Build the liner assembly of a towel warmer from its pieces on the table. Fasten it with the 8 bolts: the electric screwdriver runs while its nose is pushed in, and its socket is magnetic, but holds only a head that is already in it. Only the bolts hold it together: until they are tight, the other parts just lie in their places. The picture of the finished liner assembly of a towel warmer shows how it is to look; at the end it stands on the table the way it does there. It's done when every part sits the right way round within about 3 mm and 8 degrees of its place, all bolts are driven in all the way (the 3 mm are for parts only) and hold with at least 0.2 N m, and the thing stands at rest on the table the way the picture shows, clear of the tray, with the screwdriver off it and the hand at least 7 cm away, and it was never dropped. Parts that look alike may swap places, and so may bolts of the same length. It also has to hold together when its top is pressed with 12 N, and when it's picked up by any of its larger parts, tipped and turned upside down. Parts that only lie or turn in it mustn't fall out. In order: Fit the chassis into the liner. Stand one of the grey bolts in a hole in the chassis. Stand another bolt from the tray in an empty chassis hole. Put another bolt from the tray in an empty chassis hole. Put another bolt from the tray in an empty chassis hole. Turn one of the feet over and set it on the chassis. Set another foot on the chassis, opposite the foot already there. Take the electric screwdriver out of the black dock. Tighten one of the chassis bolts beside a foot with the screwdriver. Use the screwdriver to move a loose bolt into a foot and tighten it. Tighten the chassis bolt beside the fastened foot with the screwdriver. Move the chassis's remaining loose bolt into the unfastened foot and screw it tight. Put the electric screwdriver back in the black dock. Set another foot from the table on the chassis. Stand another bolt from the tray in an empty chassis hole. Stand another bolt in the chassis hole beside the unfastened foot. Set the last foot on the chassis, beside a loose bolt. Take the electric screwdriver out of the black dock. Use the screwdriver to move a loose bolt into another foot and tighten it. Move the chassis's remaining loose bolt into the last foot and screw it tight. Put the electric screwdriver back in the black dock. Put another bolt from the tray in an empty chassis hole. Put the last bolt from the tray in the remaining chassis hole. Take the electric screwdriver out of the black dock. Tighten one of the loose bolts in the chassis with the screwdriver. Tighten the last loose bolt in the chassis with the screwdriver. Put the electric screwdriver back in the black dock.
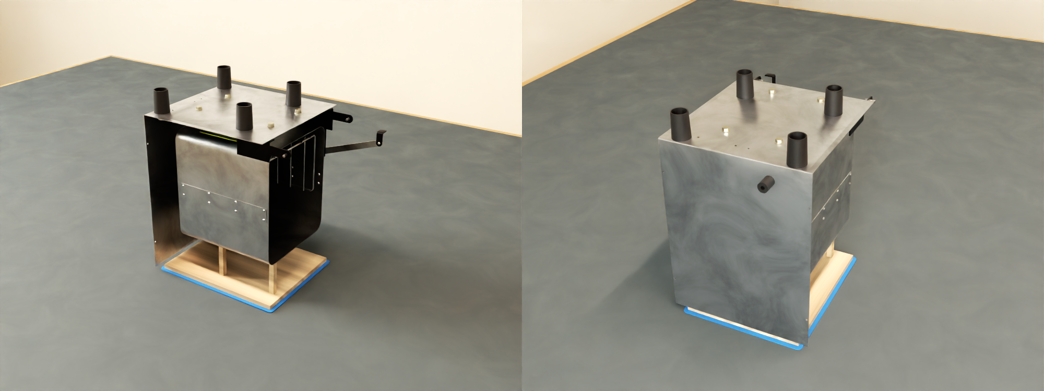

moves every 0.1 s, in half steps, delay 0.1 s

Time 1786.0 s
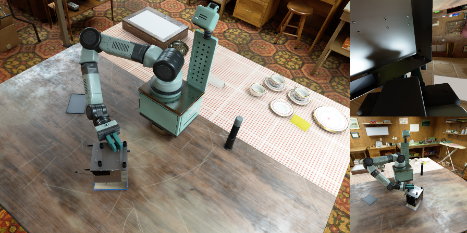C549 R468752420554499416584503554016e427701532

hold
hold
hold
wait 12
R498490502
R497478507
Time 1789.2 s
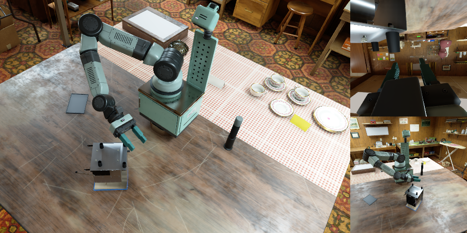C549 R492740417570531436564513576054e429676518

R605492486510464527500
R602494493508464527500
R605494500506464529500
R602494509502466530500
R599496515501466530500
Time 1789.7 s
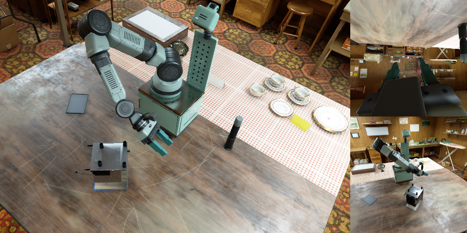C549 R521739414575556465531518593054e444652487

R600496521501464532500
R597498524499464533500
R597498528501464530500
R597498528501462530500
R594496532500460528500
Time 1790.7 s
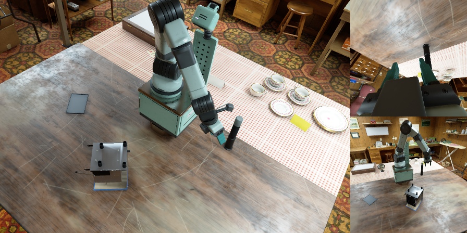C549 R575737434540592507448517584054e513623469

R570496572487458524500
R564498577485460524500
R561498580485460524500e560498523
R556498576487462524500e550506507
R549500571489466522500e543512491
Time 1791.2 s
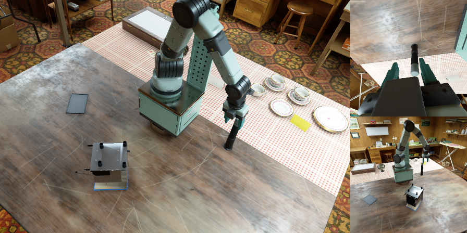C549 R592736454514599505417509555054e531622475

R541502560491472520500e540516482
R531512544494480515500
R520524527497486509500e533520475
R510524513
R505516503
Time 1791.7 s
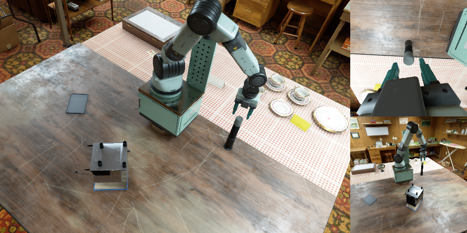C549 R601738466500600500407500538054e539626471

R500508500
hold
R500500500
hold
hold
hold
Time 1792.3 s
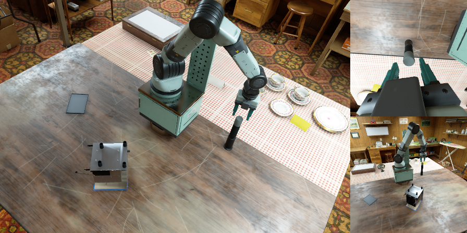C549 R601741467500600500407500537054e541627470

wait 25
R500506500
R500518500
R498534500
R500550500
R500562500
R502568500
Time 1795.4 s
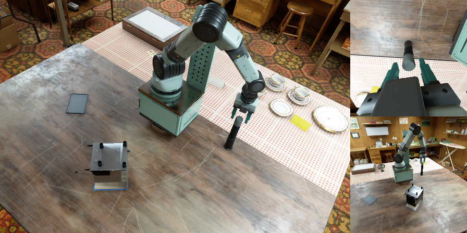C549 R601748467500600500407500537054e545629467

R502566500
R500552500e534528481
R498538500
R498522500
R500512500
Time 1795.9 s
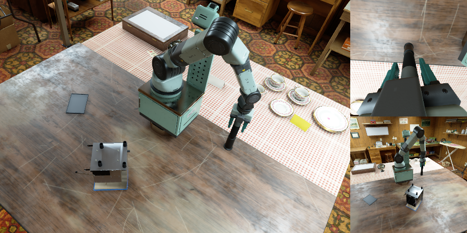C549 R601763467500600500407500537054e555637462

hold
hold
R500500500500498500460
R500500500500498500460
R500500500500500500460
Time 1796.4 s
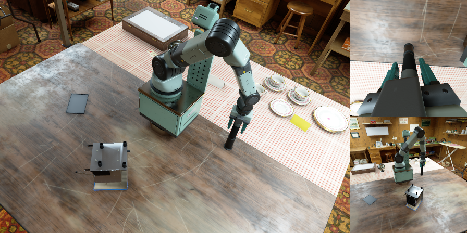C549 R601765467500600500407500536043e556638462

R500500500500502500464
hold
R500500500500500500500
hold
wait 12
R500494500
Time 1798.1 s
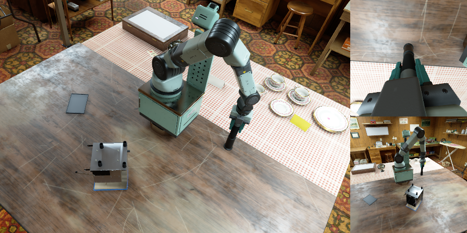C549 R601765467500600500407500537035e556638462

R500484500
R500466500
R500446498
R500436498
R500428500
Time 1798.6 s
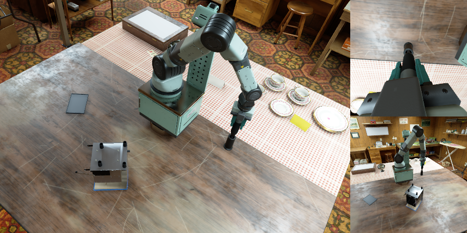C549 R601757466500600500407500537035e552634463

R500430500
R500434500
R500446502
R502458502
R502472500
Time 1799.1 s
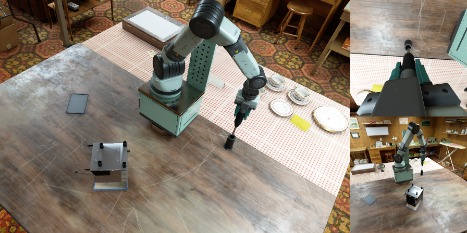C549 R601740467500600500407500537035e541627470

R500482498
R500490500
hold
hold
hold
hold
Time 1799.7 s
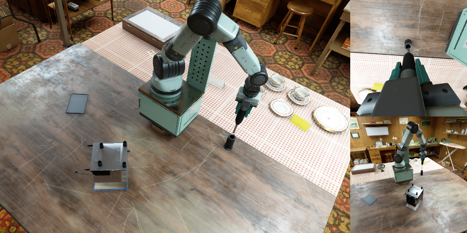C549 R601737467500600500407500537035e539625472

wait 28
R497496496
R492492487
R482488474e479496493
R470482460
R459478445
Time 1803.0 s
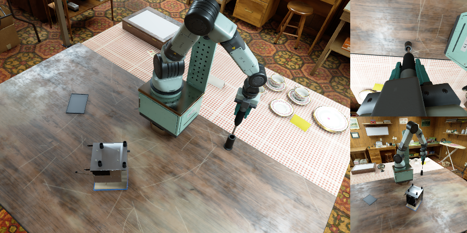C549 R598735463500600500407500537035e537625471

R450472435
R443468428
R439470428
R435470431
R432472435
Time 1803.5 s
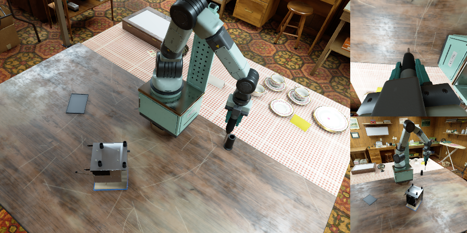C549 R583728444500600500407500537035e525622473

R428472440
R423472443
R420474449
R416476454500502500500
R413478459
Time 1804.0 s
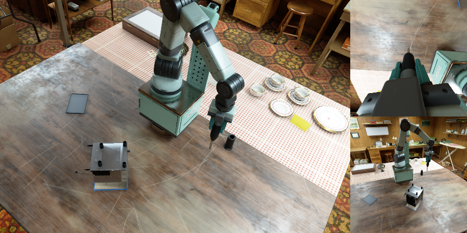C549 R563721428500600500407500537035e516619479

R410478465
R406478468
R409482473
R405482476500502502500
R404482480
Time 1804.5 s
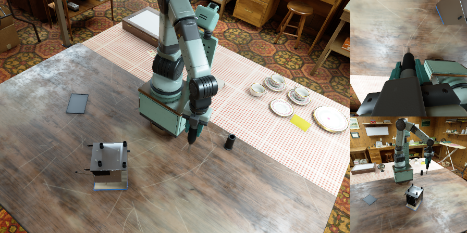C549 R538716419500600500407500538035e512618485

R405482484
R401484489
R401486491
R402488495
R399488501e475502506
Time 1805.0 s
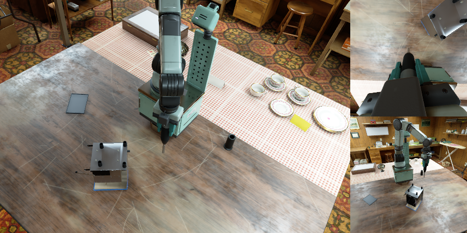C549 R511712415500600500408500538035e508617488

R402488505
R404490506
R404492508500498500500
R408492510
R417492513
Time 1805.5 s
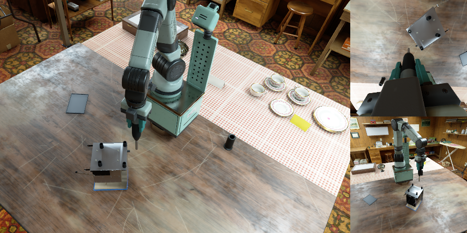C549 R484710416500600500407500537035e501618488

R429492511
R445494508
R456494505
R476496502500498500500
R488498502
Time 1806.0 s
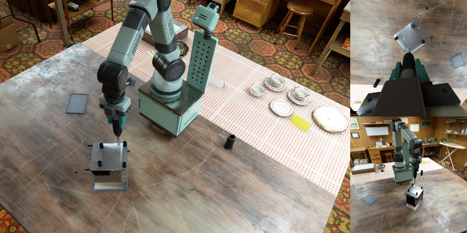C549 R468709418500600500407500537035e496619488

R496498501
hold
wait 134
R498498500
R494504499501492496500
R490512498503484491500
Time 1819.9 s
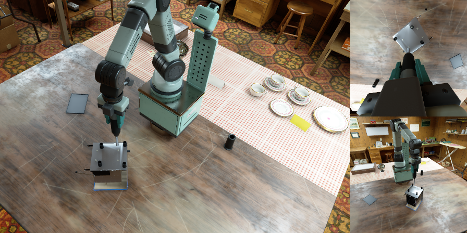C549 R467709418500600500407500536035e495619488

R483520496504476487500
R481526497504472485500
R488530498502480490500
R496532499501490496500
R498522500
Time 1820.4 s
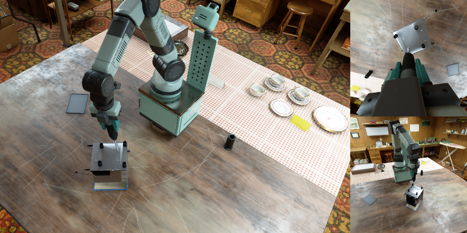C549 R463716417510599505402509517035e485623484

R500510502
hold
R500500500
hold
R500498500
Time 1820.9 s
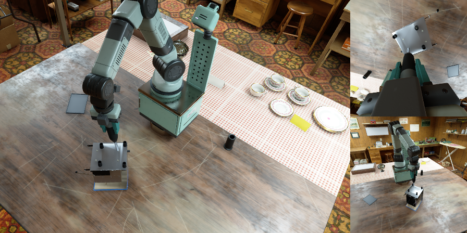C549 R463719417510599505402509516035e484624482

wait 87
R500498500502498500500
R502498500502498502500
R504498499
hold
hold
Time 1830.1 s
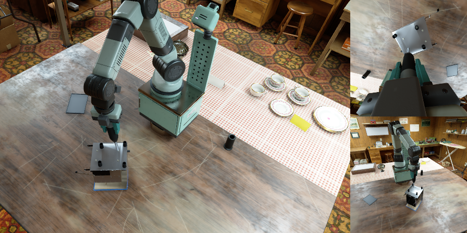C549 R464719417509599506402508516035e484624482

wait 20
R500500500
R500502500
R500502500
R502502500
R502502500
hold
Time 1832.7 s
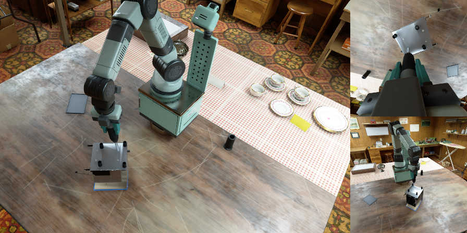C549 R464720417510599506402509516035e484624482

hold
hold
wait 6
R503498504499500504500
R507496507497500507500
R511496508496500511500
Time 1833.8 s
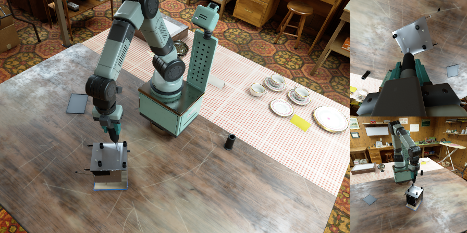C549 R465720418508600505401507516035e484624482

R516496510494500513500
R514496510494500511500
R507496507
R502496502500500502500
hold
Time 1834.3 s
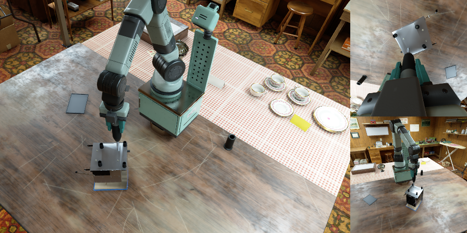C549 R467720420500600500401500516035e492620486

hold
hold
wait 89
R502498502500500502500
R504498501498500502500
hold
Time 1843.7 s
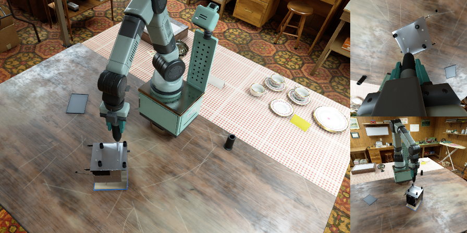C549 R468719420500600500401500516035e492620486

hold
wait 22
R500500500
hold
R500500500
hold
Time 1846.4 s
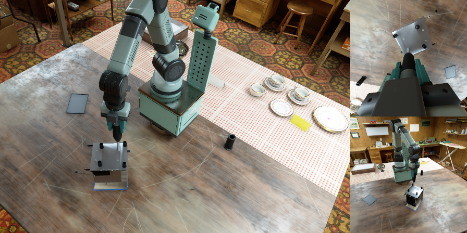C549 R468720420499600499401499516035e492620487

R500502500
hold
R500504502
hold
hold
R500504500
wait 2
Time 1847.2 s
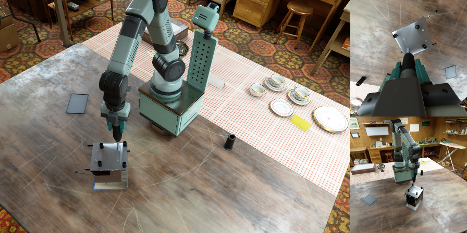C549 R468720420499600499401499516035e492620487

R500504502
hold
R500504500
hold
hold
hold
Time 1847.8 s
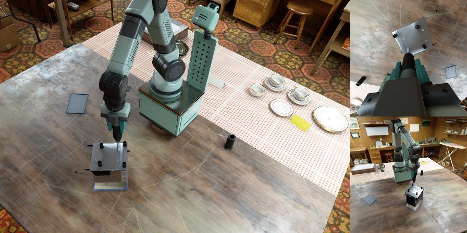C549 R468720420499600499401499516035e492620486

R500506502
hold
hold
hold
hold
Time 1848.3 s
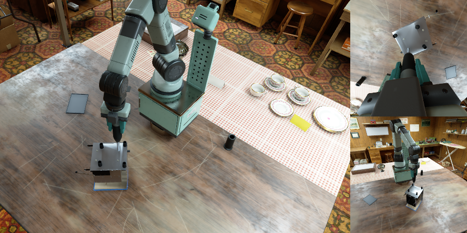C549 R468720420499600499401499516035e492620486

hold
R500504500
R500506500
hold
hold
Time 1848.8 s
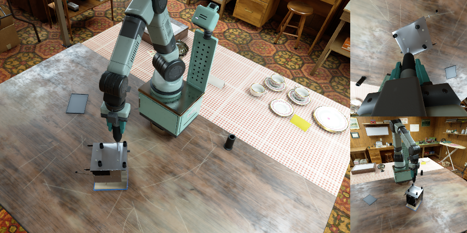C549 R468721420499600499401499516035e492620486

hold
hold
hold
hold
hold
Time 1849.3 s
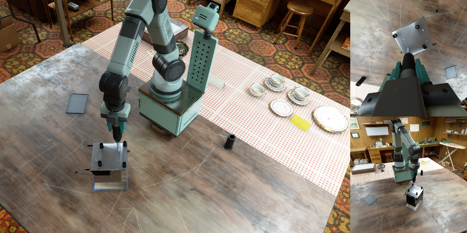C549 R468721420499600499401499516035e492620486

R500506500
hold
hold
hold
hold
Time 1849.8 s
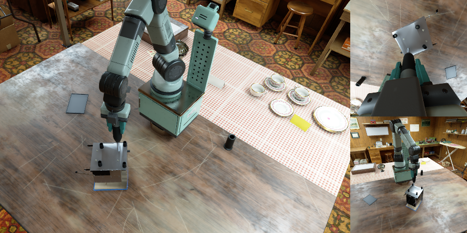C549 R468721420499600499401499516035e492620486

R500506502
hold
hold
R500504500
hold
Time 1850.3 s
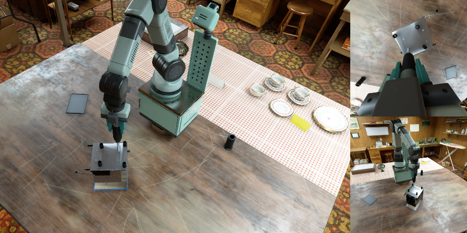C549 R468721420499600499401499516035e492620486

hold
hold
hold
hold
hold
